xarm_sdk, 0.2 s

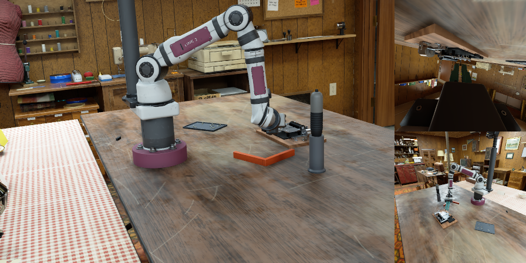R 411 -20 59, 61 71 -35, -77 63 -6, 6. Camera -315 -1402 450, 29 92 -25, 95 -32 -7
arm.set_servo_cartesian([411.2, -20.4, 58.9, -170.2, 69.4, -120.1])
arm.set_gripper_position(68)

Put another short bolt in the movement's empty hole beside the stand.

arm.set_servo_cartesian([416.3, -31.0, 46.6, -178.6, 69.9, -131.9])
arm.set_gripper_position(69)
